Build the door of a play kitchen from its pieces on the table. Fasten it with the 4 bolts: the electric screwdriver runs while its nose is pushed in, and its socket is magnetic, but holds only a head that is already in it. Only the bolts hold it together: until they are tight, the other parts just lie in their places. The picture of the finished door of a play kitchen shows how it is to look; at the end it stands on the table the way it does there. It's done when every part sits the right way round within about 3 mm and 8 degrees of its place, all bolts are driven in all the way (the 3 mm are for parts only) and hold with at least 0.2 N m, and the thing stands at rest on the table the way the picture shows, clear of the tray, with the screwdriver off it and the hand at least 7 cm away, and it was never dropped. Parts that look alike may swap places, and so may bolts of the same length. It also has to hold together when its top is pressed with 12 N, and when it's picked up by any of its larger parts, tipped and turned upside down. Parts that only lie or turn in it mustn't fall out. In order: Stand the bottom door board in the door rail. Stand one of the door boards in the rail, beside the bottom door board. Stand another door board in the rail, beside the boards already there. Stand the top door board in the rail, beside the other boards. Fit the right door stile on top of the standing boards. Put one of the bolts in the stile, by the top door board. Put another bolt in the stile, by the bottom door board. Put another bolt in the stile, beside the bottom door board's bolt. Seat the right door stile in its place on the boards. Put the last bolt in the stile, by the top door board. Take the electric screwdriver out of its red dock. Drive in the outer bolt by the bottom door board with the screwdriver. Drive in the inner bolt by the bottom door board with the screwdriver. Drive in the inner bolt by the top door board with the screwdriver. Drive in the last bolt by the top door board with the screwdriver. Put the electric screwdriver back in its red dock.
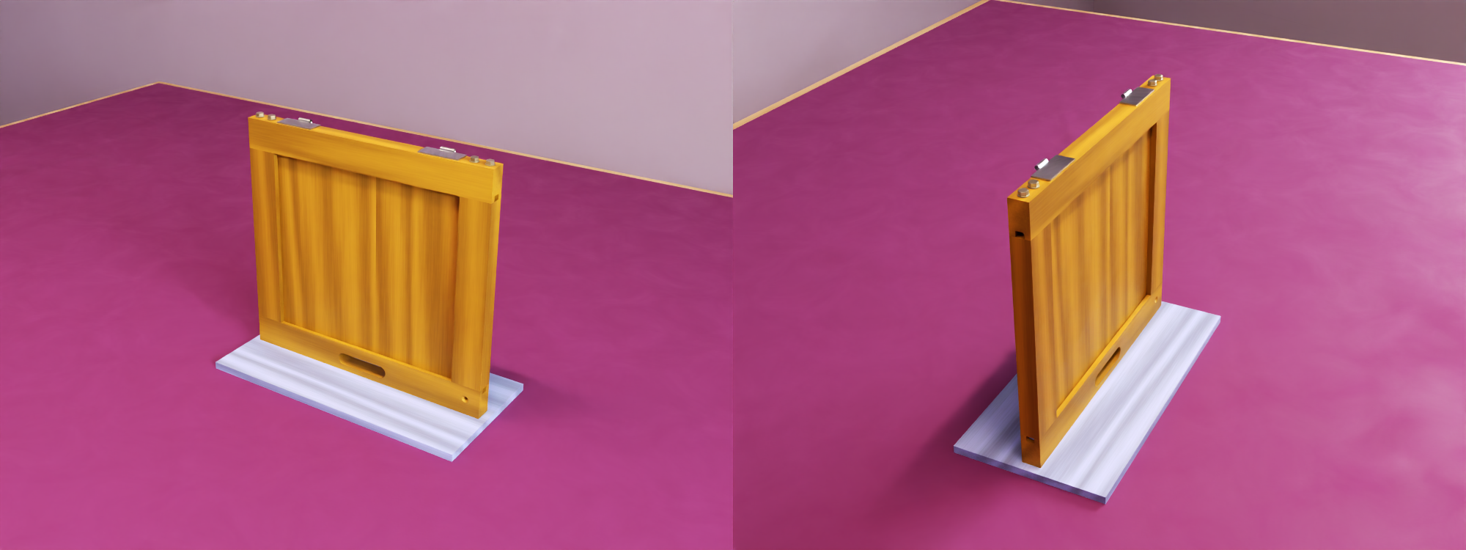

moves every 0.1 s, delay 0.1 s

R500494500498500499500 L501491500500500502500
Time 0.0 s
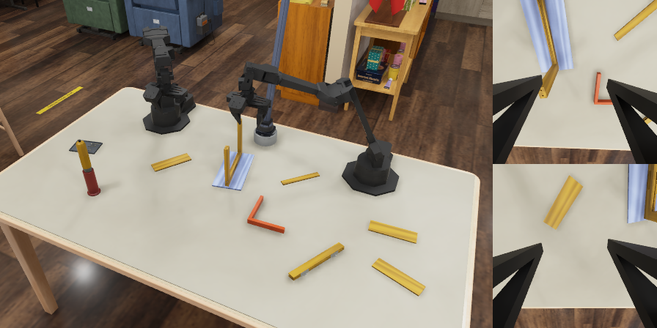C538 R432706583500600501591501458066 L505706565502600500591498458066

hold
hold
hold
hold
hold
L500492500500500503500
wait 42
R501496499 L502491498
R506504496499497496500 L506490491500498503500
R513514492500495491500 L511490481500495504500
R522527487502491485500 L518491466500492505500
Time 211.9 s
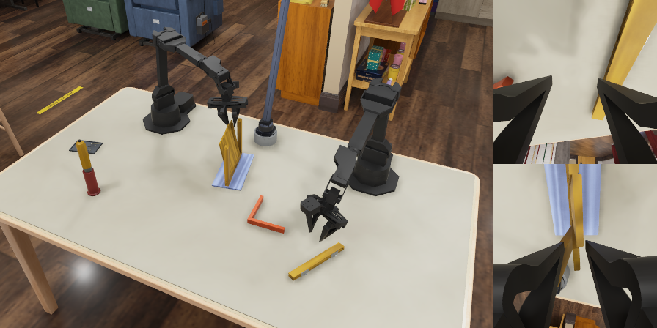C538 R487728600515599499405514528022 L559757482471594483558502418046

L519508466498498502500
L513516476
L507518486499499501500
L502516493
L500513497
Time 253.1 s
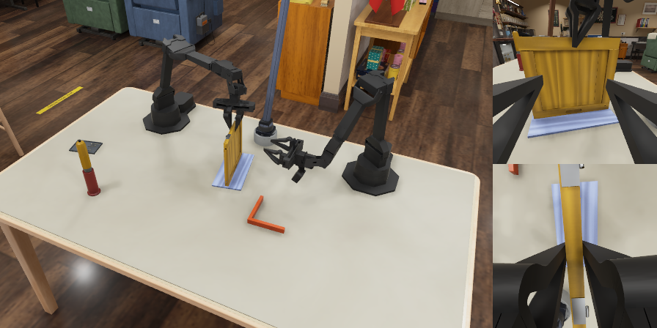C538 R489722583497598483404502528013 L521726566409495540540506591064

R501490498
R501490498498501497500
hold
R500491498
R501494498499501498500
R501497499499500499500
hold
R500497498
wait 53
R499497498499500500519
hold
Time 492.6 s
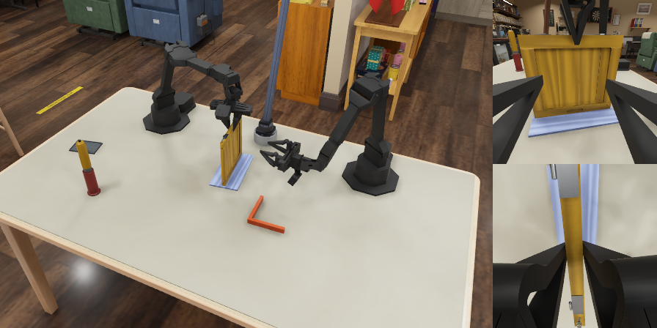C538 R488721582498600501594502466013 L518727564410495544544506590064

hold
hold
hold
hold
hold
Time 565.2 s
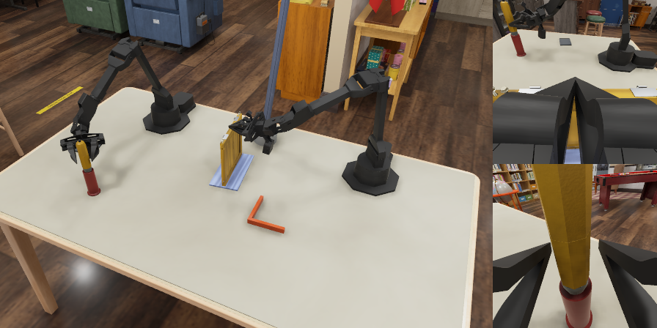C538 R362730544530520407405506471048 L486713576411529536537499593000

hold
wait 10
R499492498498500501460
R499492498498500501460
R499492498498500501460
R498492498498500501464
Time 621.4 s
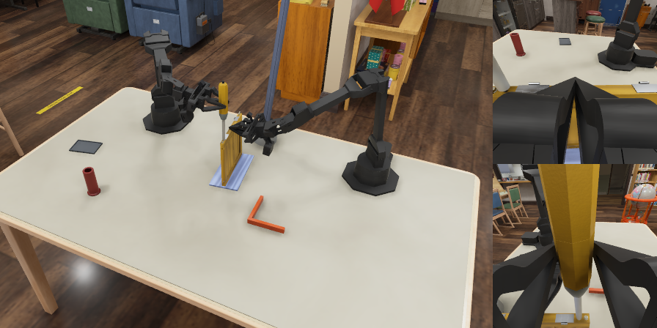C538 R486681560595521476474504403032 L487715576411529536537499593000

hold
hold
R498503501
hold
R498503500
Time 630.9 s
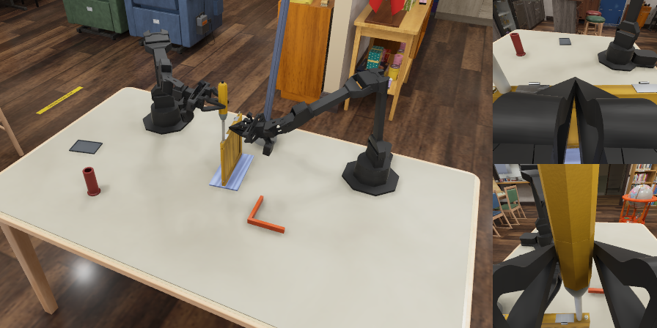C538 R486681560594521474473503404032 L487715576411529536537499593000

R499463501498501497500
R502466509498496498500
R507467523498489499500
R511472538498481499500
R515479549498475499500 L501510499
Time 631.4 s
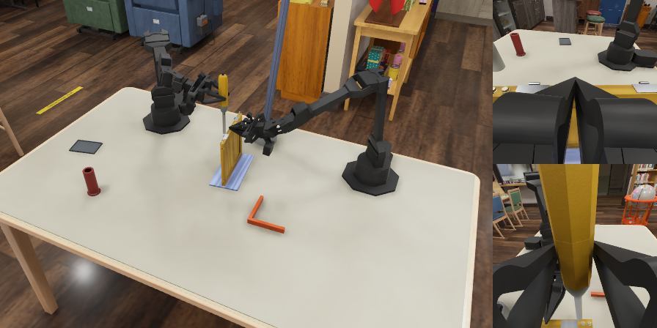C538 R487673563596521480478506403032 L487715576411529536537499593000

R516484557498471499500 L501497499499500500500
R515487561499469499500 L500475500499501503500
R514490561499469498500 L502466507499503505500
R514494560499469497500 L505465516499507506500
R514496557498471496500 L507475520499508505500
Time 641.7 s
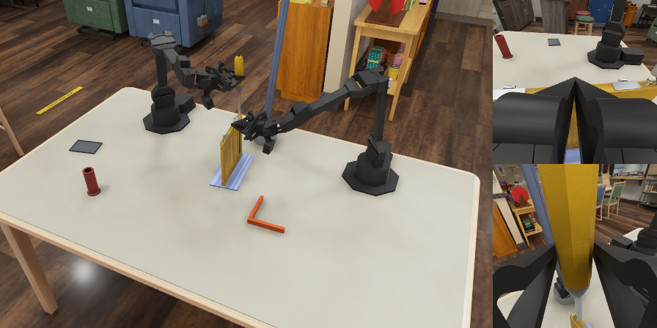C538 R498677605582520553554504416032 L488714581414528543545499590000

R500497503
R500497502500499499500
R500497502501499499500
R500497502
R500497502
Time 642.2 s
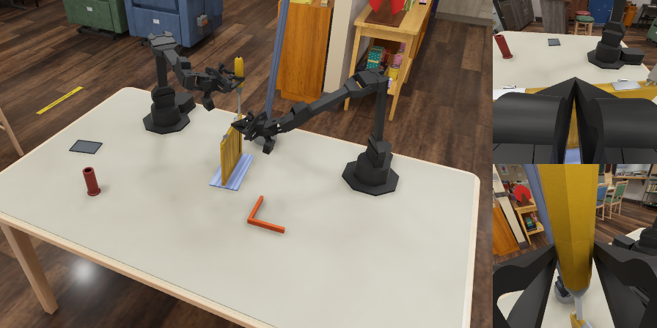C538 R497679605581520555555504417032 L488714581414528543545499590000

R500495502
R499492504
R499491504499500498500
hold
hold
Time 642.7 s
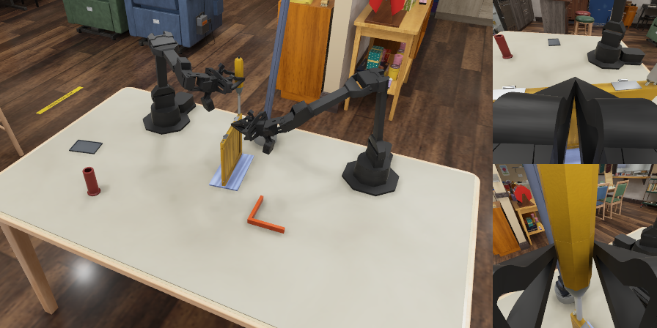C538 R497679605581520555555505417032 L488714581414528543545499590000

hold
hold
hold
hold
hold
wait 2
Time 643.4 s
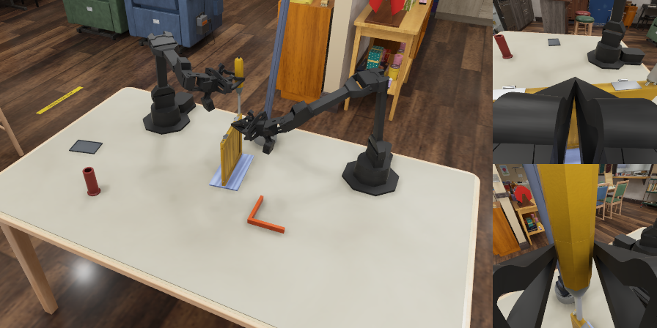C538 R497679605581520555555505417032 L488714581414528543545499590000

hold
hold
hold
hold
hold
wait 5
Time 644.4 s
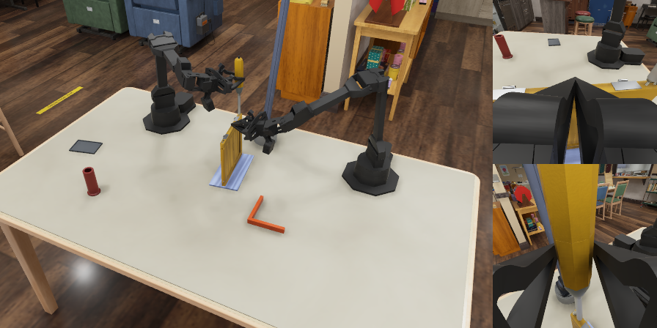C538 R497679605581520555555505417032 L488714581414528543545499590000

hold
hold
hold
hold
hold
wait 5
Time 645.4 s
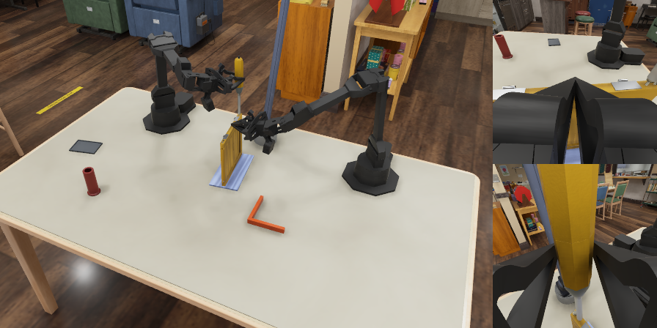C538 R497679605581520555555505417032 L488714581414528543545499590000

hold
hold
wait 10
R498491504
R498492504498500499500
R499494504
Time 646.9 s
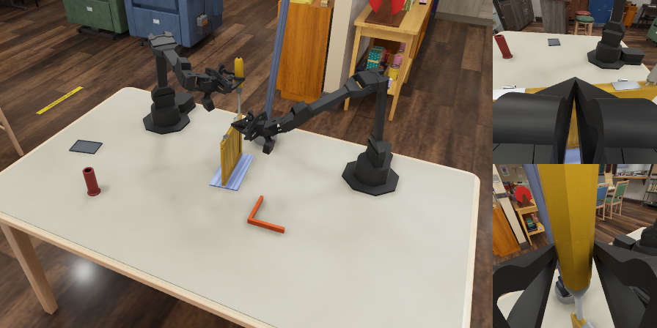C538 R497679605581520555555505417032 L488714581414528543545499590000

R499496503498500500500
R499498502
R499499502498500501500
R498501502498500502500
R498503502
R498503501499501502500
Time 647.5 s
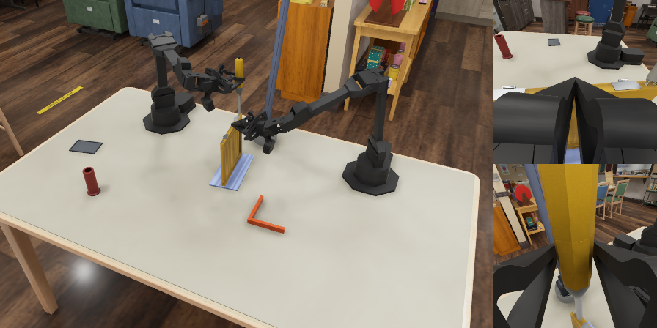C538 R497679606581521555555504417032 L488714581414528543545499590000

R498504501
R498503500
R497503501
hold
R497502500499502502500
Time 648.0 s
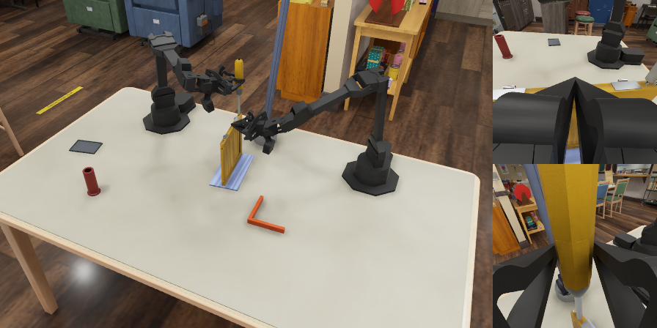C538 R497681606581521555555505417032 L488714581414528543545499590000

hold
hold
R497503500499501502500
hold
hold
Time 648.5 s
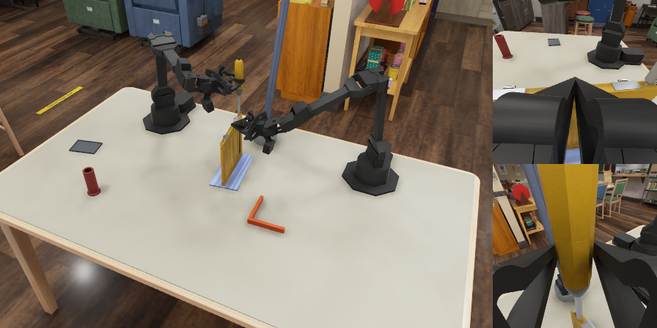C538 R497681606582521554554505416032 L488714581414528543545499590000

hold
R498503500
hold
hold
R498503500
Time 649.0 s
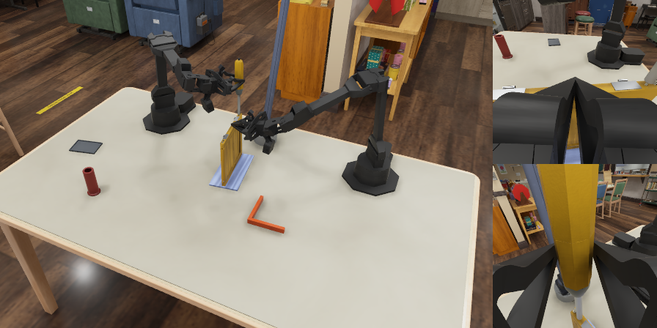C538 R497681606582521554554505416032 L488714581414528543545499590000

R498504500
hold
hold
R498503500499501502500
hold
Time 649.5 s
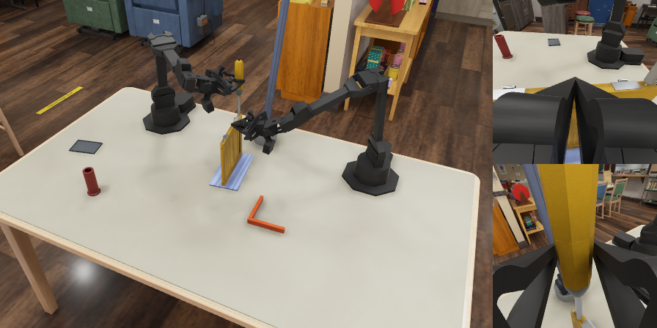C538 R497681606582521554554505416032 L488714581414528543545499590000

R498504500
hold
hold
hold
hold
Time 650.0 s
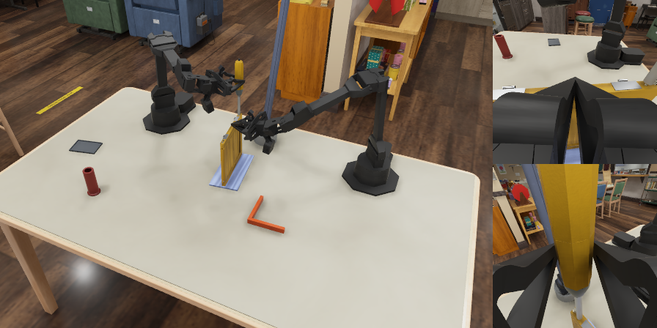C538 R497681606582521554554505416032 L488714581414528543545499590000

hold
hold
hold
R498503501499501502500
R498504500
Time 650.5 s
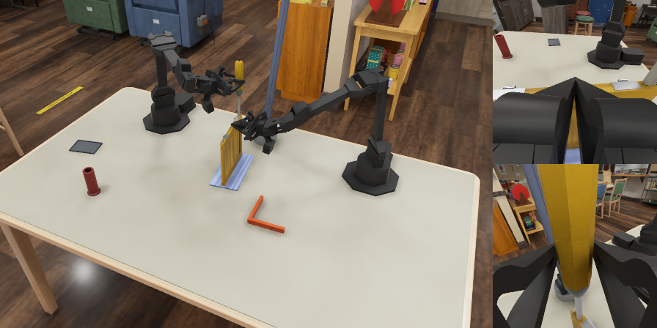C538 R497681606582521554554505416032 L488714581414528543545499590000

hold
hold
hold
hold
hold
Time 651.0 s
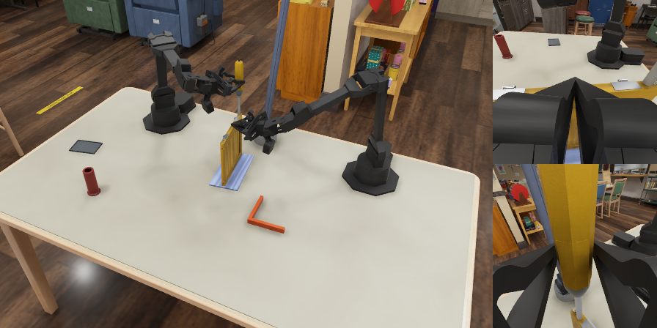C538 R498682605582521553554505416032 L488714581414528543545499590000

R498504500
hold
R498504500499501502500
hold
hold
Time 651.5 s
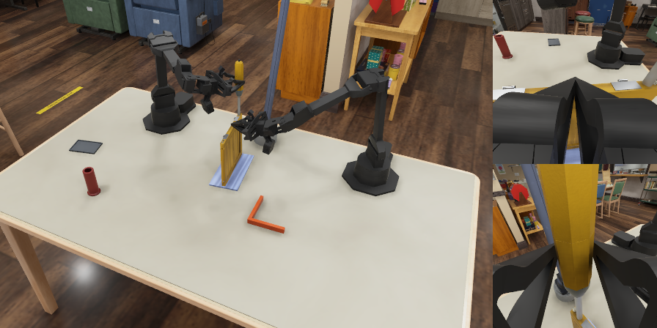C538 R498682605582521553553505416032 L488714581414528543545499590000

R497504500
hold
R497504500
hold
hold
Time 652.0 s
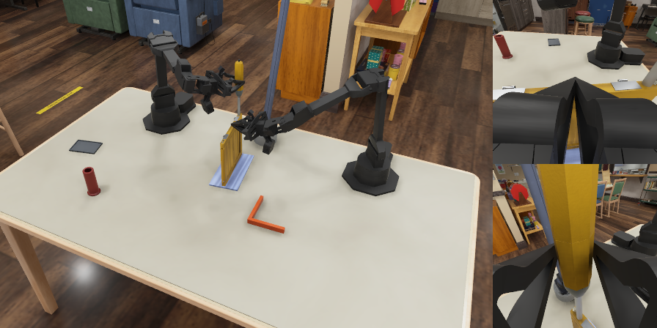C538 R497682606582521553553505416032 L488714581414528543545499590000

R498505500
hold
hold
hold
hold
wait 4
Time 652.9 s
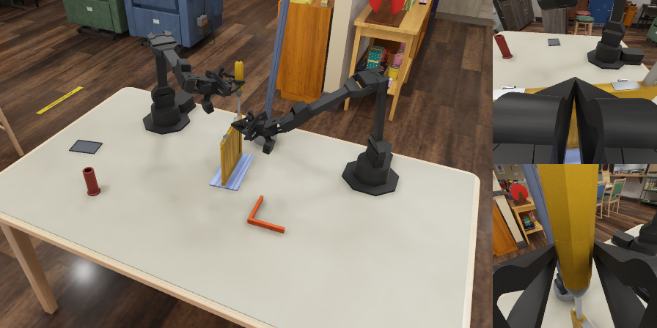C538 R497682606582521553553504415032 L488714581414528543545499590000

hold
hold
hold
hold
hold
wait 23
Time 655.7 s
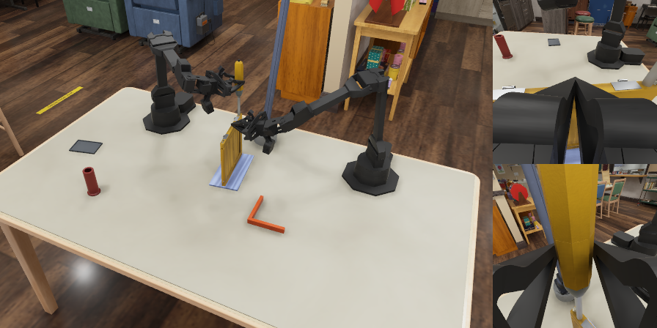C538 R497682606582521553553504415032 L488714581414528543545499590000

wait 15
R498500501499501502500
R498485505498500499500
R498471508497500496500
R498467508497500496500
R498465508
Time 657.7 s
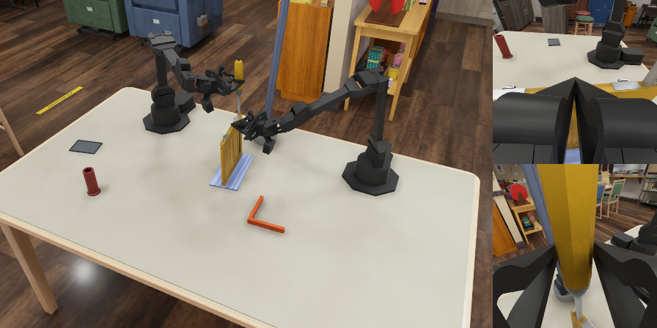C538 R497681606583521552553504415032 L488714581414528543545499590000

R498462509
R499464511
R500472515496500496500
R501482518
R502488516497500497500
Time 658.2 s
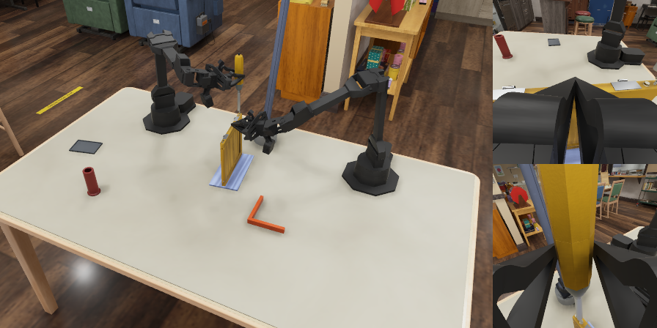C538 R498676607583521552552505415032 L488714581414528543545499590000

R501492513
R499491509
hold
R498486505
R498486503497500496500
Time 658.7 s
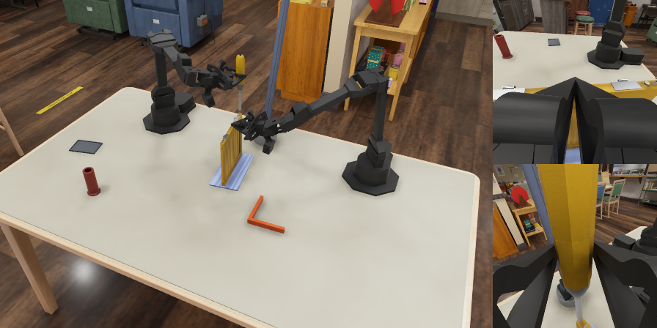C538 R499678609583521553553505415032 L488714581414528543545499590000

hold
hold
R498486503498500497500
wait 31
R499487503
R499490503
R499493502498499498500
R499494502
R498494502498499498500
R499494501
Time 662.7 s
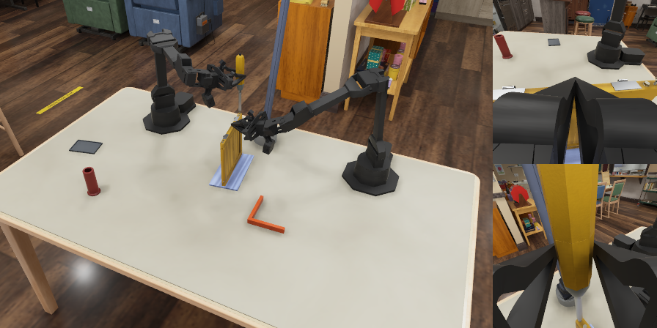C538 R498678609582521553553505415032 L488714581414528543545499590000

R500493501499500498500
R500494500
R500494499500500498500
R501495499
R500494500500500498500
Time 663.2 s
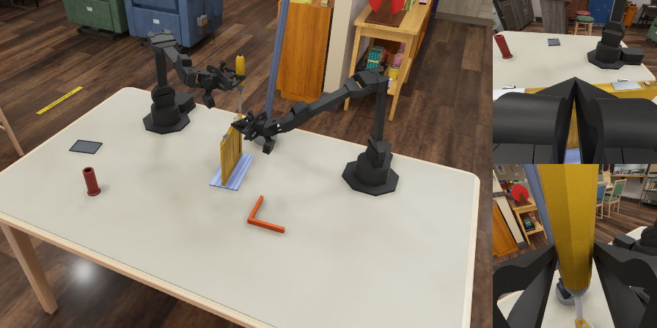C538 R499679608582521553553505416032 L488714581414528543545499590000

R500491502
R500489503
R499489503498500497500
hold
hold
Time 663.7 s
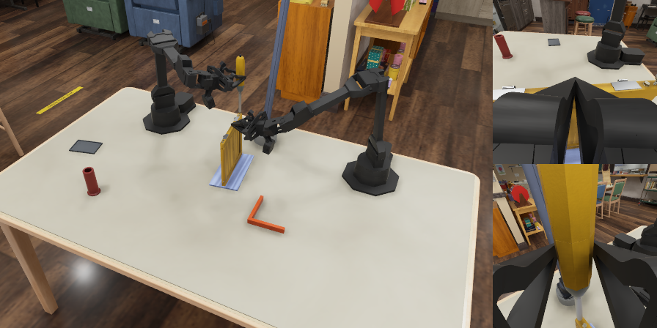C538 R499679608582521553553505416032 L488714581414528543545499590000

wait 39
R499489503498500498500
R499490503
R499493503498500499500
R499495503
R499497502498500500500
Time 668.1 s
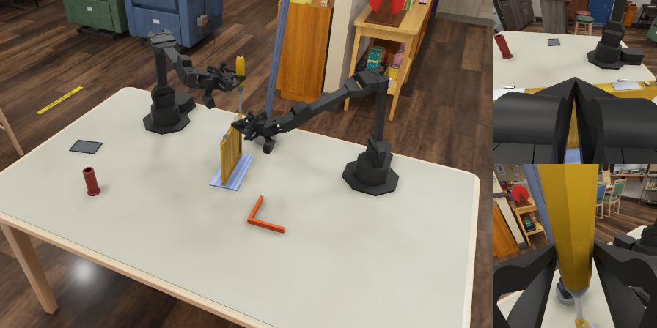C538 R499679608582521553553505416032 L488714581414528543545499590000

R499499502
R498502502498500501500
R498504501498500502500
R498504501
R497504500
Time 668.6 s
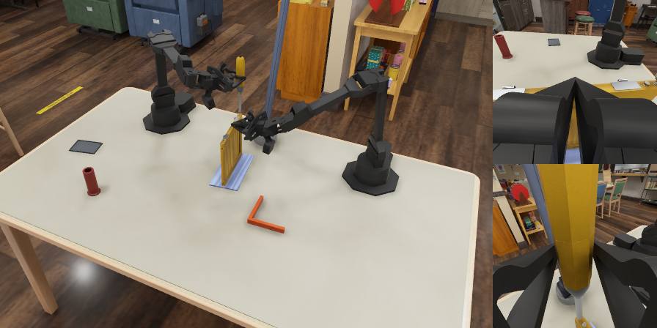C538 R499680609582522553554505416032 L488714581414528543545499590000

R497504500
R496505499499501501500
hold
R497503499
hold
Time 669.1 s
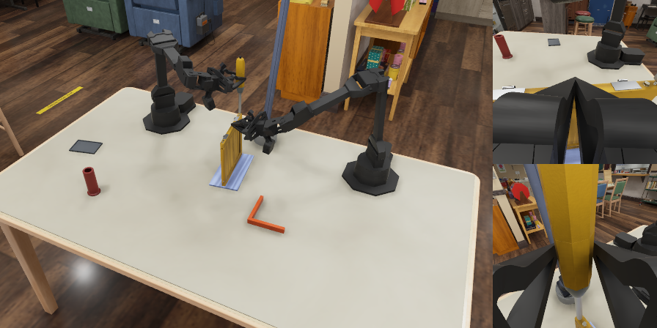C538 R498681609582522553554504416032 L488714581414528543545499590000

hold
hold
hold
hold
hold
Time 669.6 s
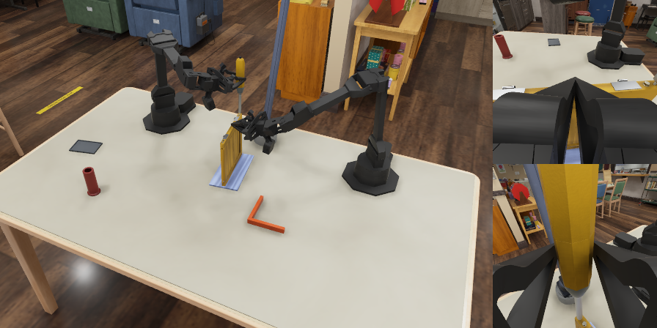C538 R498681609582522553554505416032 L488714581414528543545499590000

hold
R497502499
R497503499
hold
hold
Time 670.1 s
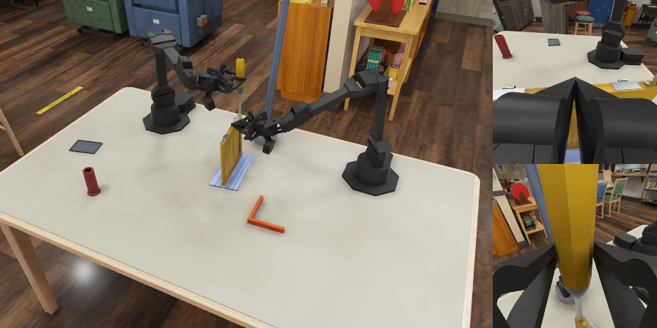C538 R498681609582522553554505416032 L488714581414528543545499590000

R497503499
hold
R497504499
hold
hold
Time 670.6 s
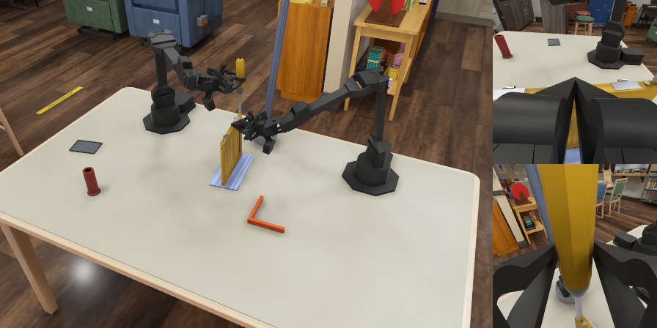C538 R498681609582521553554504416032 L488714581414528543545499590000

hold
hold
R498504499
hold
hold
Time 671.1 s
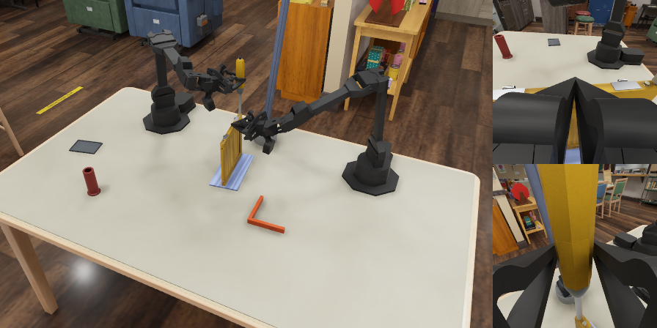C538 R498681609582521553554504416032 L488714581414528543545499590000

hold
R498504499
hold
hold
hold
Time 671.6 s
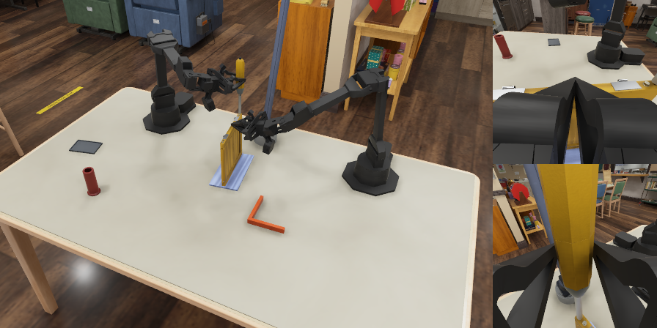C538 R498682609582521553554504416032 L488714581414528543545499590000

hold
hold
hold
R498504499
hold
